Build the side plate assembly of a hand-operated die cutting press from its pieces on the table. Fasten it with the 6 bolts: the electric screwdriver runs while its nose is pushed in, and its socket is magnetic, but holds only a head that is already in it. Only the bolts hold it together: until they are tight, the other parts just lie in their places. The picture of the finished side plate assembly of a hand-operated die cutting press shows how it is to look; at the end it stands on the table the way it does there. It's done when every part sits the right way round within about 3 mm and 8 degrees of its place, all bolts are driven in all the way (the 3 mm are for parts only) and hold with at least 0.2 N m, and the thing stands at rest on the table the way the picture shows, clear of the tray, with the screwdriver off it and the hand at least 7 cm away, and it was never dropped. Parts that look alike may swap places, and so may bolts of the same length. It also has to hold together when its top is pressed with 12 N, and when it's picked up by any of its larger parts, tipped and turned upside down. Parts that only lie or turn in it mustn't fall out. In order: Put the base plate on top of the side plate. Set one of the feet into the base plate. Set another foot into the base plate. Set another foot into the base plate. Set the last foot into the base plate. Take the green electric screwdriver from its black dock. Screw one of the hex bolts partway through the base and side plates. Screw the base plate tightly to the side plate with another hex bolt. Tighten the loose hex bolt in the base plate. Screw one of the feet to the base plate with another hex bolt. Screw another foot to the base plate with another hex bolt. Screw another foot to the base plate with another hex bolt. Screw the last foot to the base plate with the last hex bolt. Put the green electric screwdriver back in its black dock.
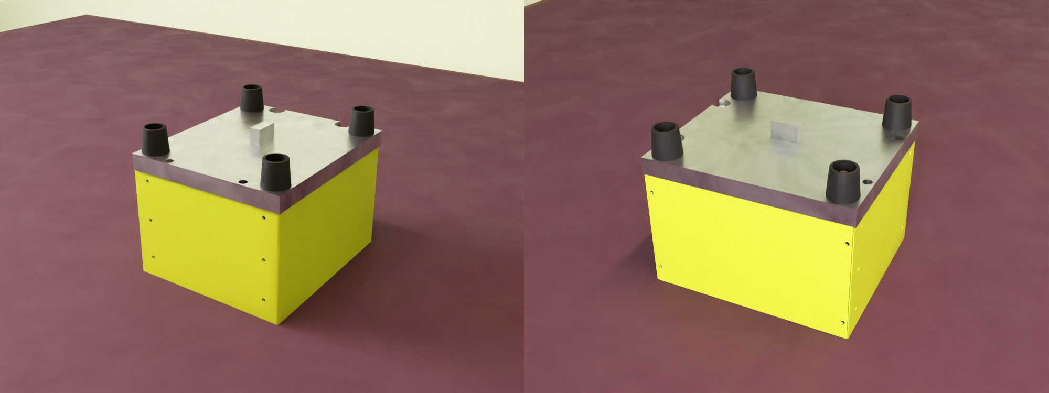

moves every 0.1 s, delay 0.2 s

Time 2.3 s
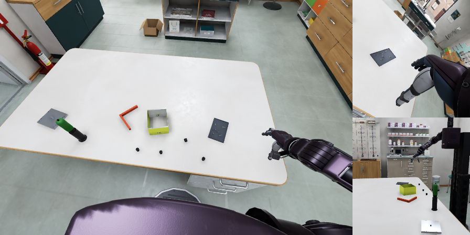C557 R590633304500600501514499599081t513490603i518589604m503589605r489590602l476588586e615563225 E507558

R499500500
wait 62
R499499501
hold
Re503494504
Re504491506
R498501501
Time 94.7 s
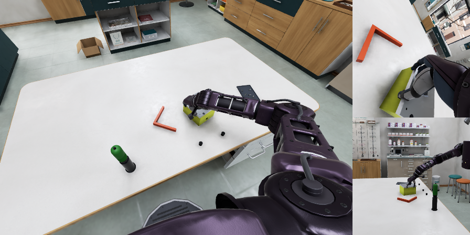C553 R518643370515598514438499579044t514501604i513577605m505537562r492534555l482533550e578580308 E482554

R502500501
R502500501
R502500501
hold
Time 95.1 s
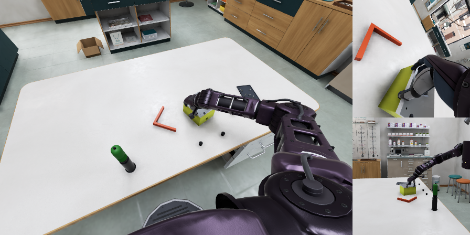C553 R519643370515598514439499579044t514501604i513577605m505537562r492534555l482533550e578580308 E482554

R501500501t498500500
R502500501
hold
R500500500
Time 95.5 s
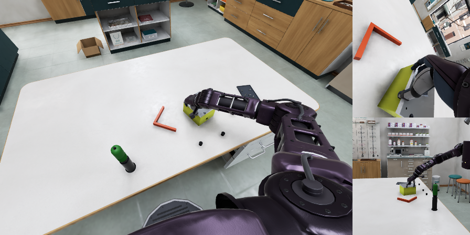C553 R520643370515598514438499579044t515501604i514577605m505537562r492534555l482533550e578579308 E482554

R499500499t496500500i498500500
R497500498
R495499496
R494495495t497500500
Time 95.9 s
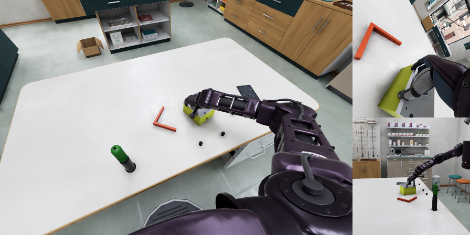C553 R519643370515598514438499579044t513501605i513578605m505537562r492534555l482533550e578580308 E482554

R494490495t499500500
R495483496t501500500i501500500
R496478497
R497477498
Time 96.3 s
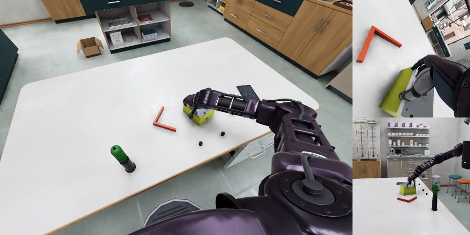C553 R517640369515598514439499579044t511501605i512578605m505537562r492534555l482533550e578579308 E482554

R498479498t501500500
R498485499
R498490499
hold
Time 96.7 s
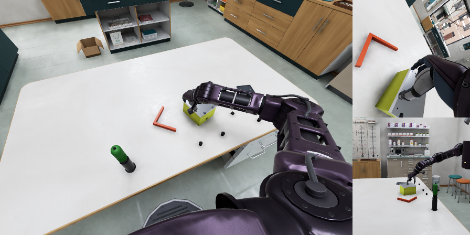C553 R517632368515598514438499579044t512501605i513578605m505537562r492534555l482533550e580576308 E482554

hold
hold
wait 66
R500499497498500500500t500503500i500496500
R502500495495500499500t500510501i500488501m500500498r500500499l500500499e501493502
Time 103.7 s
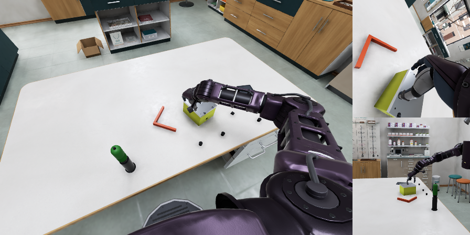C553 R516631368515598514439499579044t513501605i513578605m505537562r492534555l482533550e580575309 E482554

R504500490490499499500t501523499i501476499m500500497r500500497l500500498
R506500485484498499500t503538492i504463491
R510500481479497501500t503538486i504465485m500500497r500500498l501500498
R514499478475496503500t499486501i498517502m500500503r500500502l500500501
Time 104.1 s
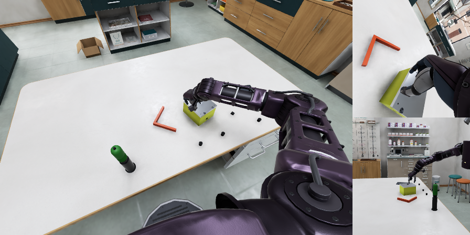C553 R518631364516599501438509578007t514524604i515551604m505537560r492534553l482533548e580572309 E482554

R516499475474495507500t499480504i497522506r500500502
R516499473474494512500t499482504m500500503
R516502472477494517500t499497501i498502500r500500501l500500501
R516504473481495521500t500501500r500500501
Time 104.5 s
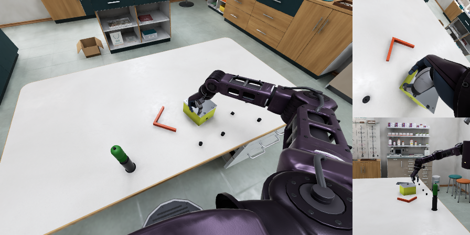C553 R524631354509594468431529566021t513516604i514563605m505537562r492534554l482533549e583570308 E482554

R515511475485497523500t500502500i499498500
R515520476488499523500
R513530478492501522500
R511537481496502519500
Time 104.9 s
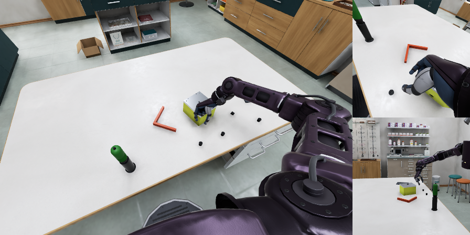C553 R529636343483584448420519556019t513517604i512561605m505537562r492534555l482533550e589574301 E482554

R509540485498503515500
R507537489500502510500
R504530493500502507500
R502522496500501504500
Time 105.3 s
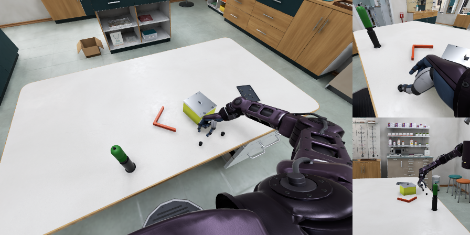C553 R533650337464576446419504559019t513518604i512561605m505537562r492534555l482533550e588584296 E482554

R500513498500501502500
hold
hold
R500499499501500500500
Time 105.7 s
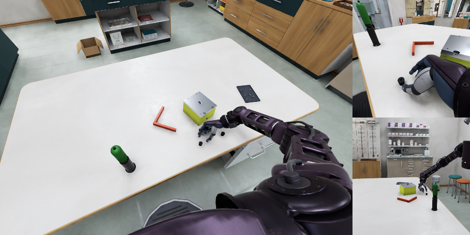C553 R533657336460574446420500560019t513518604i512561605m505537562r492534555l482533550e585589295 E482554

hold
hold
hold
hold
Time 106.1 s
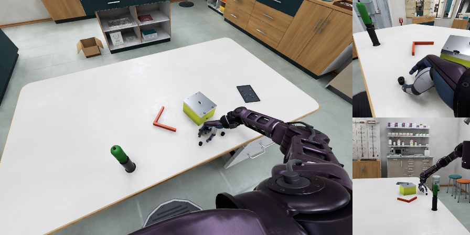C553 R534657336460574447420500560019t513518604i512561605m505537562r492534555l482533550e585589294 E482554

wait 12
R498500499
R497502498
R495504495
R493505493
R492507491e499501500
R492508491
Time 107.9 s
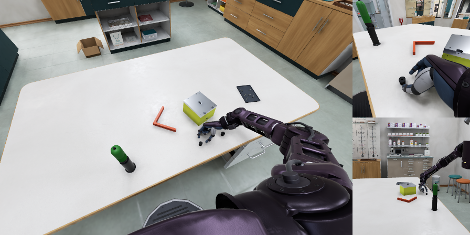C553 R532658335460574447420500560019t513518604i512561605m505537562r492534555l482533550e585589294 E482554

R494508493500500500500
R496507494
R497505496
R498503498
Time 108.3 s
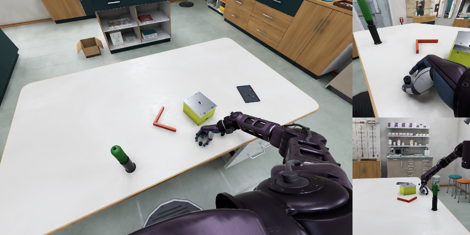C553 R530662332460574446420500560019t513518604i512561605m505537562r492534555l482533550e585591294 E482554

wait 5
Rt500501500i500498500
Rt500504500i500495500
Ri500495500
Rt500505500i500494500
